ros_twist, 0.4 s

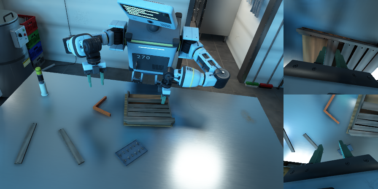R 561 -259 268, 12 7 -99, -48 88 0, 52. L 360 118 45, 1 -4 -100, 99 15 0, 30. Base. Camera 1439 38 937, -78 -5 -63, -12 99 7

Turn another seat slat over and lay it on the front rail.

right_twist: {linear: {x: 0.000, y: 0.000, z: 0.000}, angular: {x: 0.00, y: 0.00, z: 0.00}}
right_gripper: {position: 0.052}
left_twist: {linear: {x: 0.000, y: -0.003, z: -0.011}, angular: {x: 0.08, y: 0.00, z: -0.01}}
left_gripper: {position: 0.015}
cmd_vel: {linear: {x: 0.000, y: 0.000}, angular: {z: 0.000}}
